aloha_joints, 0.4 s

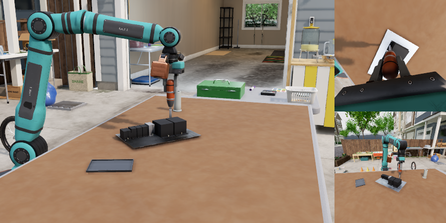R joints -8 8 91 0 80 103, 736 98 187, 0 0 -100, 100 -8 0, 35. Camera 1116 -1372 475, -25 94 -25, 97 26 0
[-0.146, 0.147, 1.593, -0.005, 1.401, 1.800, 0.32]

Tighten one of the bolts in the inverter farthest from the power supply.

[-0.144, 0.148, 1.598, -0.005, 1.395, 1.799, 0.22]
